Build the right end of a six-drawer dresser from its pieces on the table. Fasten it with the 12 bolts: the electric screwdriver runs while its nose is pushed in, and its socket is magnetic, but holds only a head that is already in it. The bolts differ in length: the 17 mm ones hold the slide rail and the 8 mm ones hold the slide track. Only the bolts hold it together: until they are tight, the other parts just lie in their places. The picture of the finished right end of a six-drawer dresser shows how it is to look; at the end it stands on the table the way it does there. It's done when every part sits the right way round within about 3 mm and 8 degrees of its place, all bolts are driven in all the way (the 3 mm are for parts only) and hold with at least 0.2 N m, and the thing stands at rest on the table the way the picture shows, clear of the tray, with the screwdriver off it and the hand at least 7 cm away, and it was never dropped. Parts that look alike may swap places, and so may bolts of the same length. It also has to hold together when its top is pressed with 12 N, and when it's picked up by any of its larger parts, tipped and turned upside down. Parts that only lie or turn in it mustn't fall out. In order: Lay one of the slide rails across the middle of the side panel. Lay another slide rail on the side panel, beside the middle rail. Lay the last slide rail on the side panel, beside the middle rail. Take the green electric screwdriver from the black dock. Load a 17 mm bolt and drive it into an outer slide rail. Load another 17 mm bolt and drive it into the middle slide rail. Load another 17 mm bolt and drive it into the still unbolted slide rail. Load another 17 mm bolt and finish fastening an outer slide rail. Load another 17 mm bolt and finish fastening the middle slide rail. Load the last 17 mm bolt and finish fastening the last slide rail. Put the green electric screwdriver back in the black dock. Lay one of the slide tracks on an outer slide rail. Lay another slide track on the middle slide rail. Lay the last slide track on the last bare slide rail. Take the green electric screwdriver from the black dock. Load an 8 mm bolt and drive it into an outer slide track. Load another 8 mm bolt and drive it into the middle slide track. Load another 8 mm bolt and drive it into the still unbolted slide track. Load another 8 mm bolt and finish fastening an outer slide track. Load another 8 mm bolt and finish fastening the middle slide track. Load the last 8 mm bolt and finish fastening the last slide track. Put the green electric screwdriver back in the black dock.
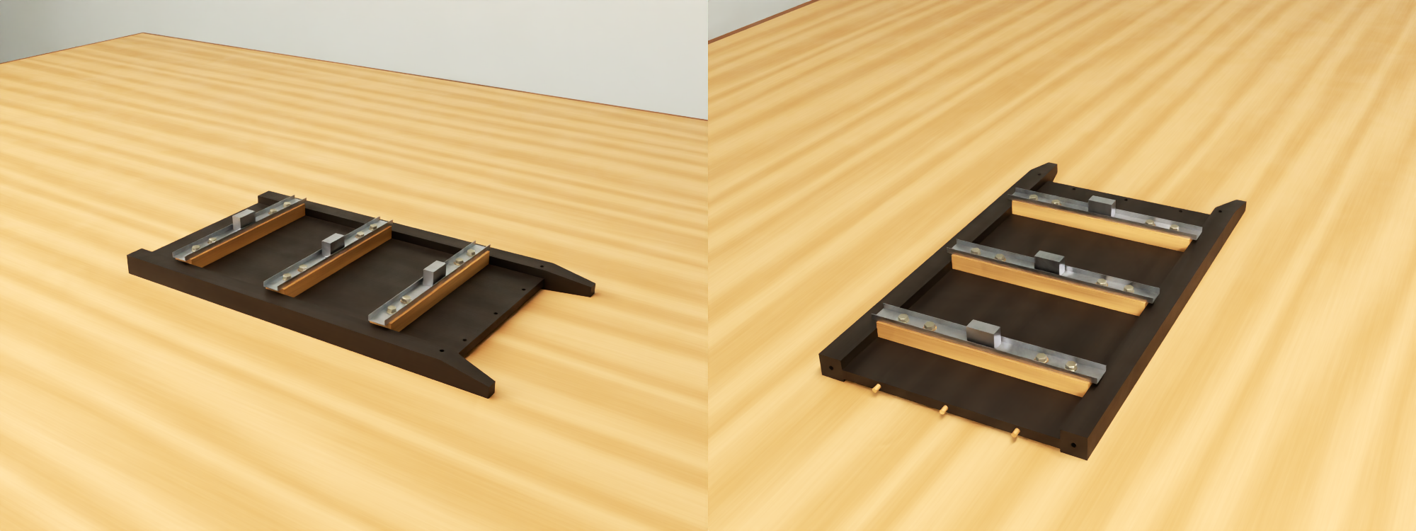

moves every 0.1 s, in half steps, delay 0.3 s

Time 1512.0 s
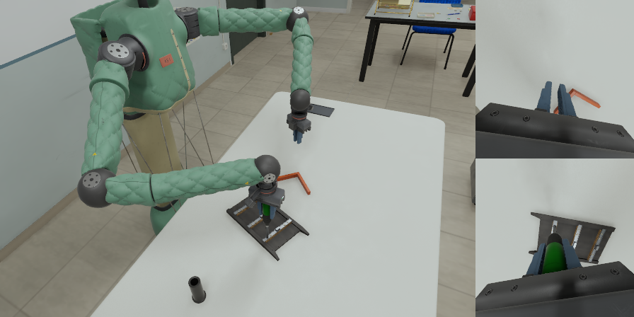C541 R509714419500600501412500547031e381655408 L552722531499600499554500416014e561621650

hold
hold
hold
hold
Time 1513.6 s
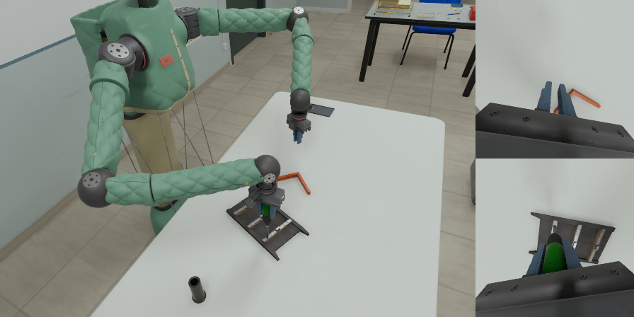C541 R509714419500600501412500547031e381655408 L552722531499600499554500416014e561621650

hold
hold
hold
hold
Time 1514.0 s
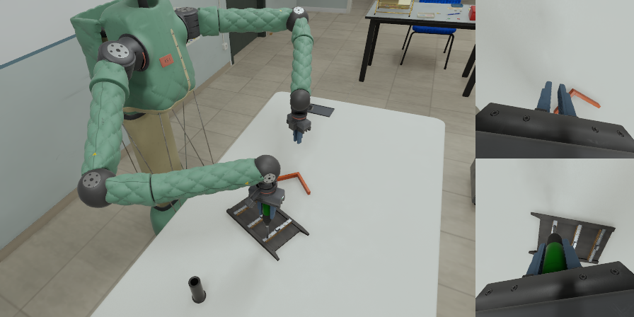C541 R509714419500600501412500547031e381655408 L552722531499600499554500416014e561621650

hold
hold
R497496502
R495498504
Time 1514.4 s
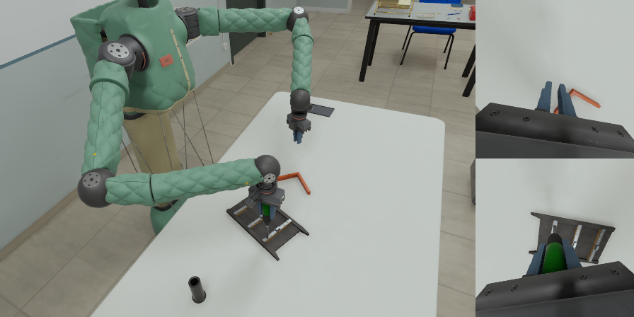C541 R509714419500600501412500547031e381655408 L552722531499600499554500416014e561621650

hold
R500498503
hold
hold
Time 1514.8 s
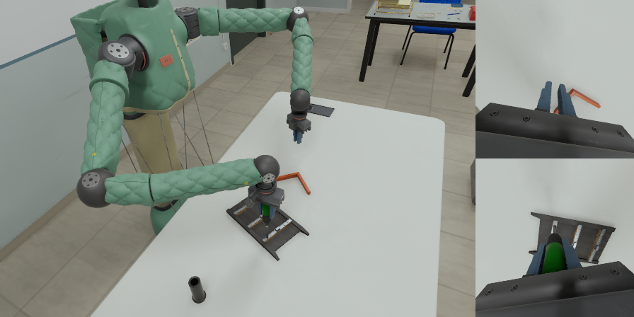C541 R508714419501600501412500547031e381655408 L552722531499600499554500416014e561621650

hold
hold
Re516522508
hold
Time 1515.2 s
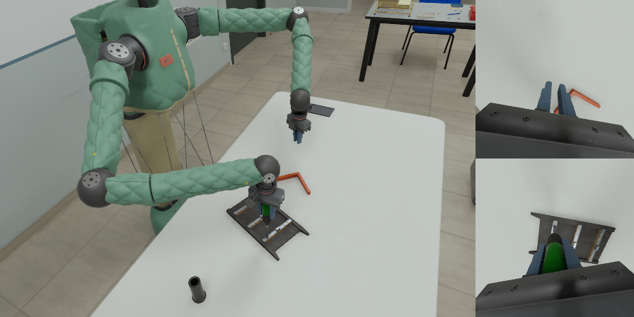C541 R508714419500600501412500547031e381655408 L552722531499600499554500416014e561621650

hold
hold
hold
hold
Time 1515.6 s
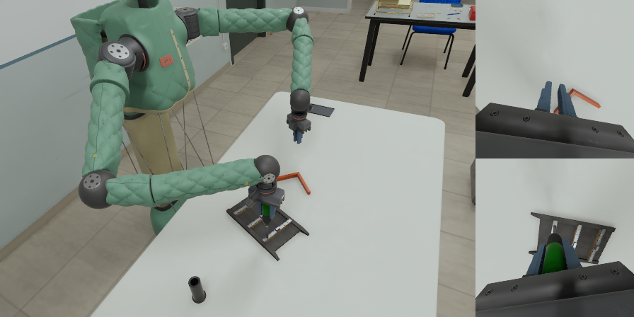C541 R508714419500600501412500547031e381657409 L552722531499600499554500416014e561621650

hold
hold
hold
hold
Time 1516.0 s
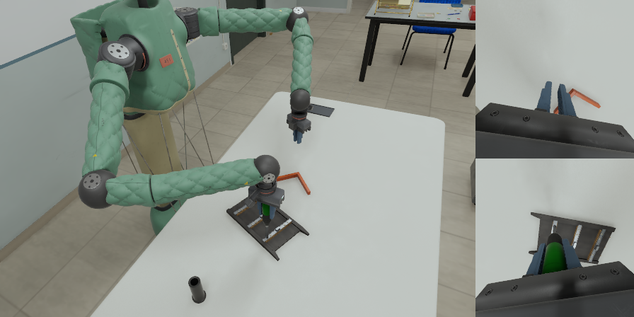C541 R508714419500600501412500547031e381657409 L552722531499600499554500416014e561621650

hold
hold
hold
hold
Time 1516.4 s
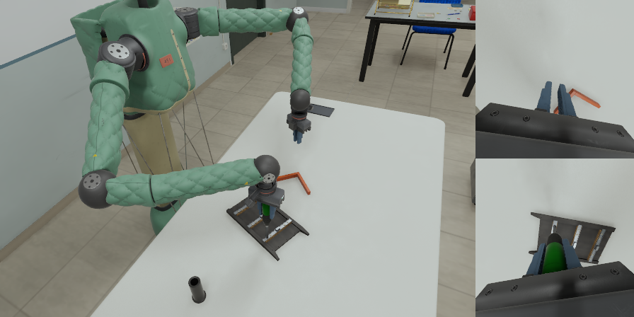C541 R508714419500600501412500547031e381657409 L552722531499600499554500416014e561621650

hold
hold
hold
hold
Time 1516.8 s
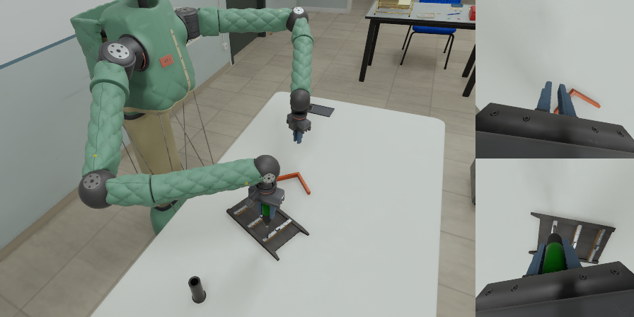C541 R508714419500600501412500547031e381657409 L552722531499600499554500416014e561621650

R500500503
R500502503
R500502503
R500502503
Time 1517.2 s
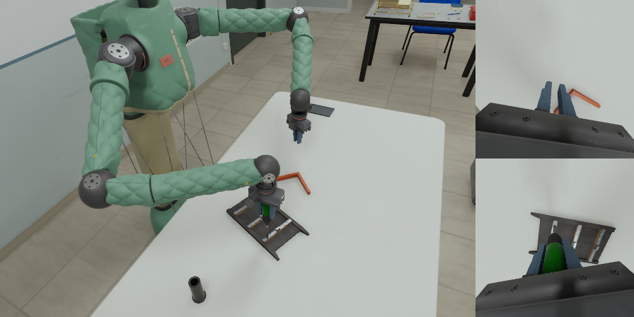C541 R508714419500600501412500547031e381657409 L552722531499600499554500416014e561621650

R500504503
hold
hold
hold
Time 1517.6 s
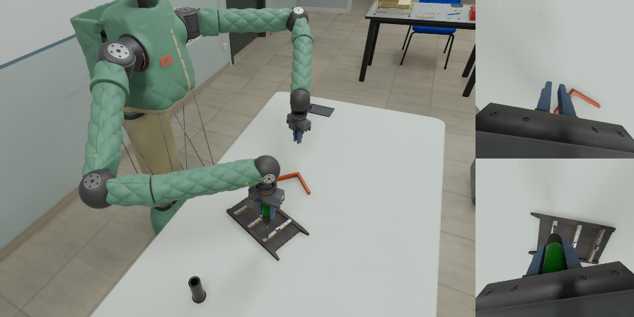C541 R508715419500600501412500547031e381657409 L552722531499600499554500416014e561621650

hold
hold
Re514526512
R500504503
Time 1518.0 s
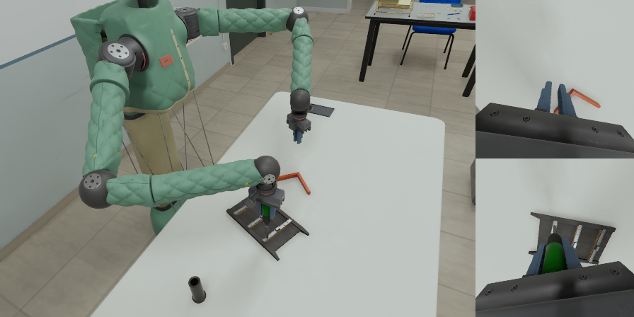C541 R509715419500600501412500547031e381658409 L552722531499600499554500416014e561621650

hold
hold
hold
hold
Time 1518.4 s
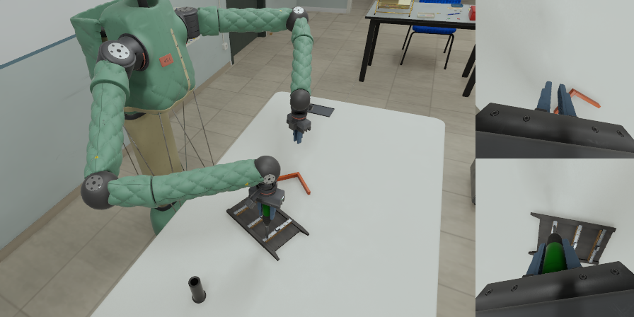C541 R509715419500600501412500547031e382660410 L552722531499600499554500416014e561621650

R500504503
hold
hold
hold
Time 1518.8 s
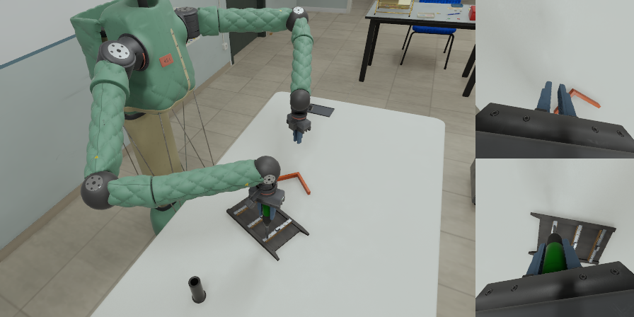C541 R509715419500600501412499547031e382660410 L552722531499600499554500416014e561621650

R498504504
hold
hold
R498504501
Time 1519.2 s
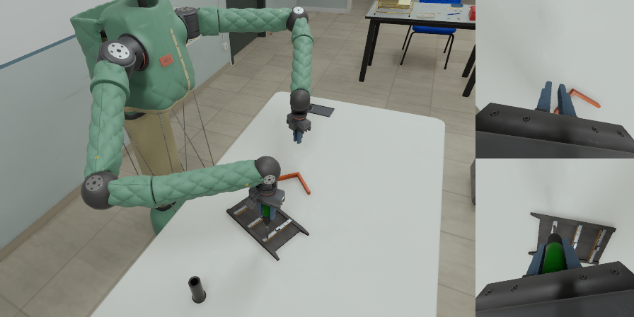C541 R509715419500600501412499547031e382660410 L552722531499600499554500416014e561621650

hold
R500504503
hold
R500504503
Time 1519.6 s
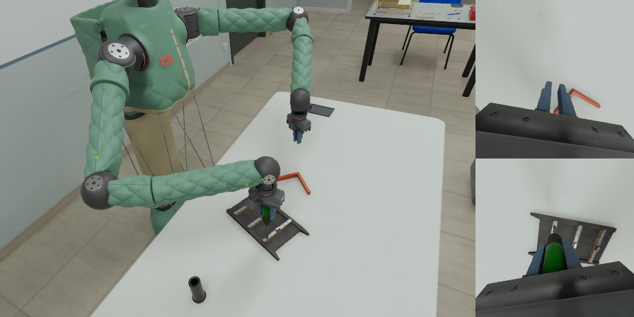C541 R508716419500600501412500547031e381660410 L552722531499600499554500416014e561621650

hold
hold
R498504504
hold
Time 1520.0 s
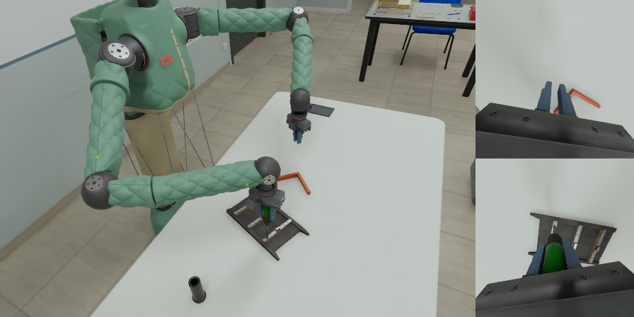C541 R509716419500600501412499547031e382660410 L552722531499600499554500416014e561621650

R500504503
hold
hold
hold
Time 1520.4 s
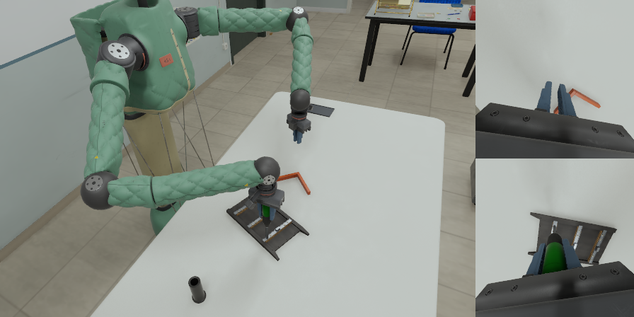C541 R508716419500600501412500547031e381660410 L552722531499600499554500416014e561621650

hold
hold
hold
hold
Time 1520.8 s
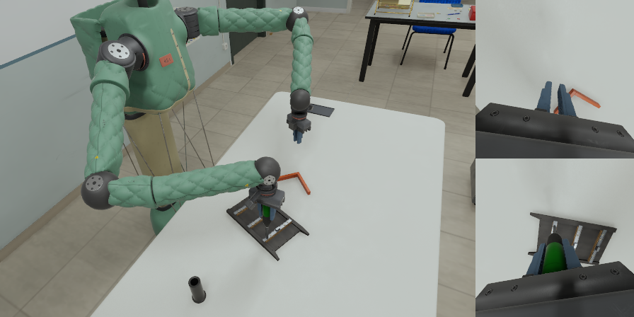C541 R509716419500600501412499547031e382660410 L552722531499600499554500416014e561621650

hold
hold
hold
hold
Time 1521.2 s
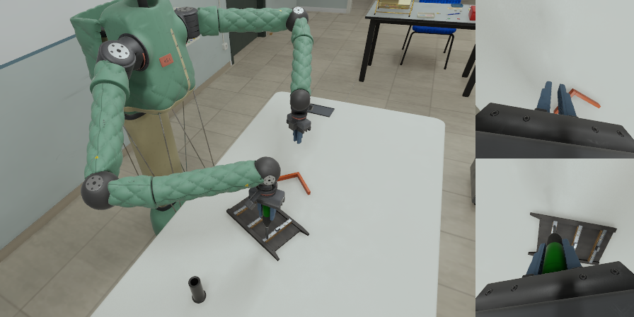C541 R509716419500600501412499547031e382660410 L552722531499600499554500416014e561621650

hold
hold
hold
hold
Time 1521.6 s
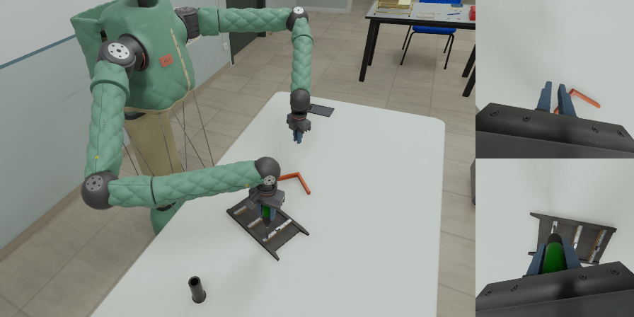C541 R509716419500600501412499547031e382660410 L552722531499600499554500416014e561621650

hold
hold
hold
hold
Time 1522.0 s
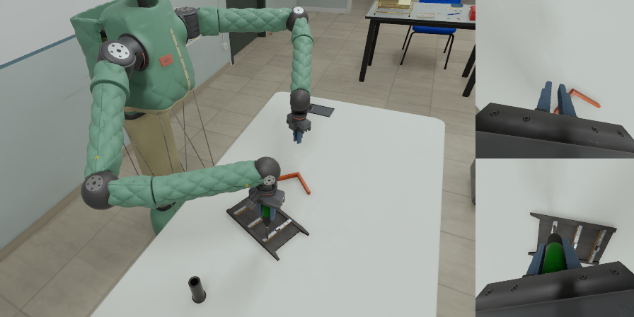C541 R509716419500600501412499547031e382660410 L552722531499600499554500416014e561621650

hold
hold
hold
hold
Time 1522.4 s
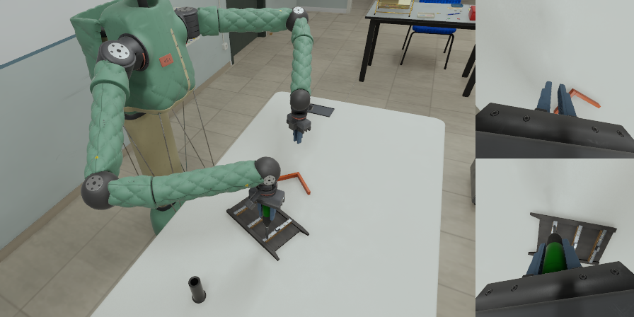C541 R509716419500600501412499547031e382660410 L552722531499600499554500416014e561621650

hold
hold
hold
hold
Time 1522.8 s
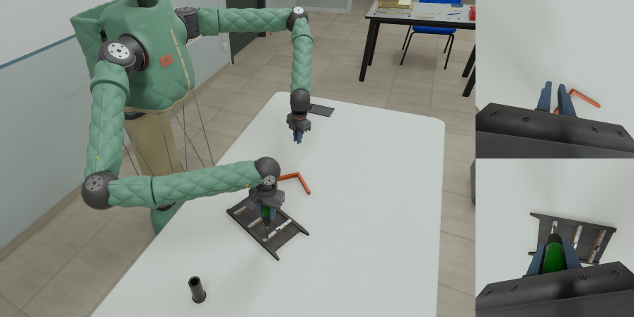C541 R509716419500600501412499547031e382660410 L552722531499600499554500416014e561621650

hold
hold
hold
hold
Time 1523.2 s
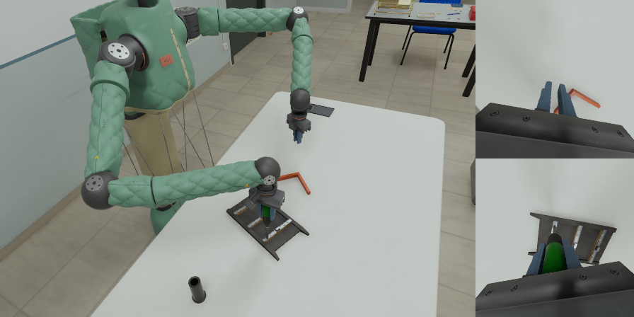C541 R509716419500600501412499547031e382660410 L552722531499600499554500416014e561621650

hold
hold
hold
hold
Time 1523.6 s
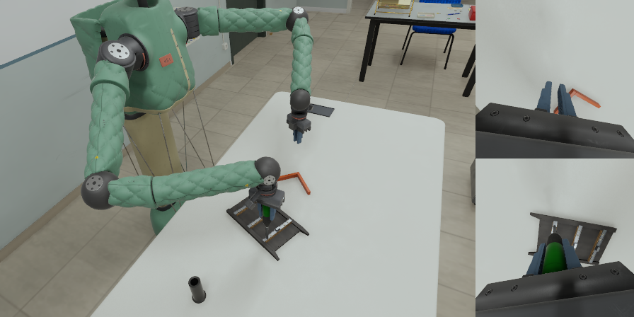C541 R509716419500600501412499547031e382660410 L552722531499600499554500416014e561621650

hold
hold
hold
hold
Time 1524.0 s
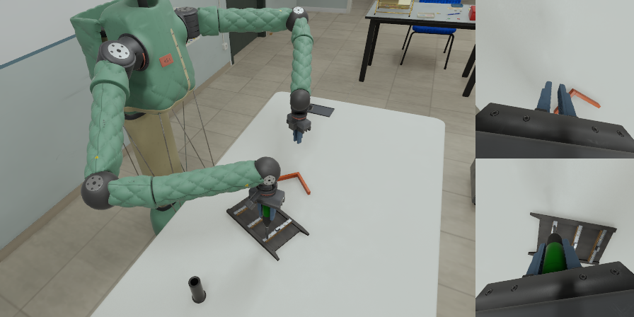C541 R509716419500600501412499547031e382660410 L552722531499600499554500416014e561621650

hold
hold
hold
hold
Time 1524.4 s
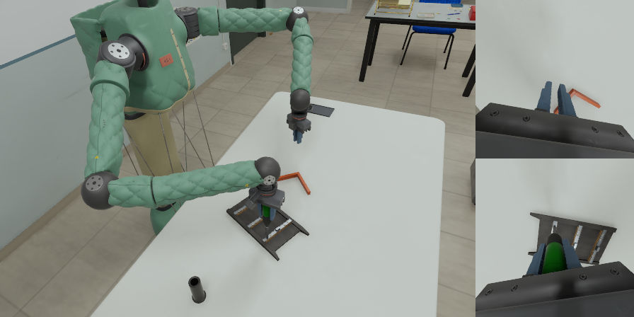C541 R509716419500600501412499547031e382660410 L552722531499600499554500416014e561621650

hold
hold
hold
hold
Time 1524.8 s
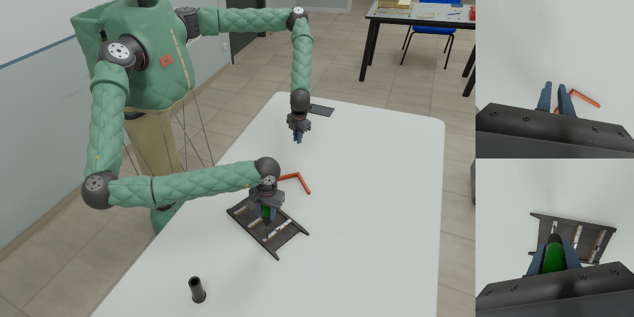C541 R509716419500600501412499547031e382660410 L552722531499600499554500416014e561621650

hold
hold
hold
hold
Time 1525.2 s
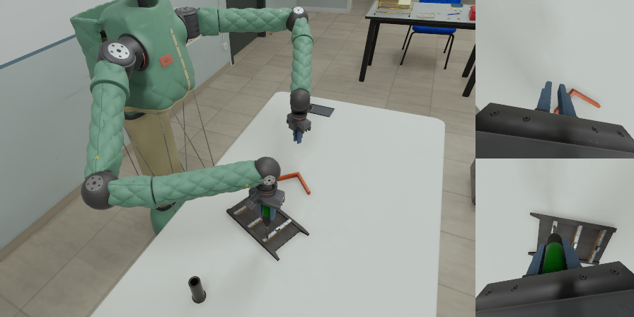C541 R509716419500600501412499547031e382660410 L552722531499600499554500416014e561621650

hold
hold
hold
hold
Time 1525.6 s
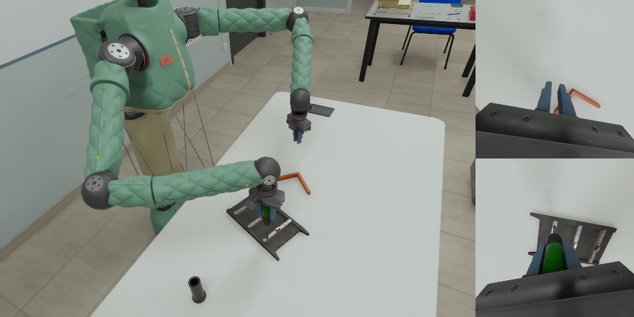C541 R509716419500600501412499547031e382660410 L552722531499600499554500416014e561621650

hold
hold
hold
hold
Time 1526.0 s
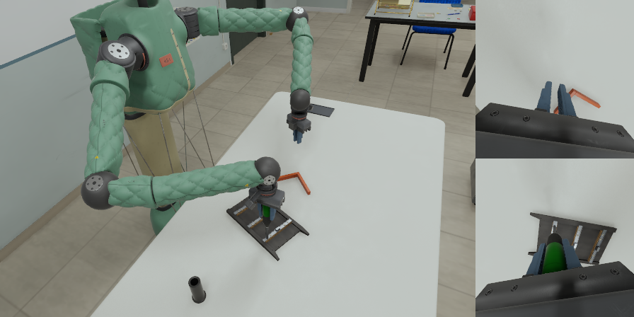C541 R509716419500600501412499547031e382660410 L552722531499600499554500416014e561621650

hold
hold
hold
hold
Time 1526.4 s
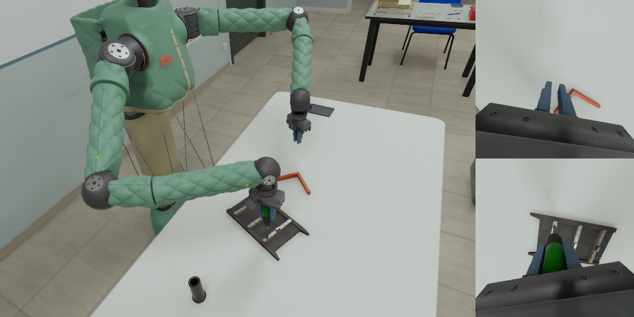C541 R509716419500600501412499547031e382660410 L552722531499600499554500416014e561621650

hold
hold
hold
hold
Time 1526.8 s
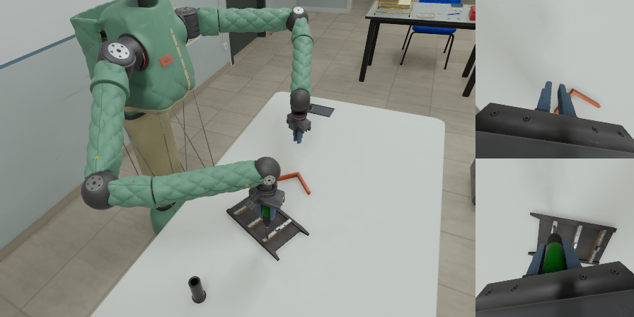C541 R509716419500600501412499547031e382660410 L552722531499600499554500416014e561621650

hold
hold
hold
hold
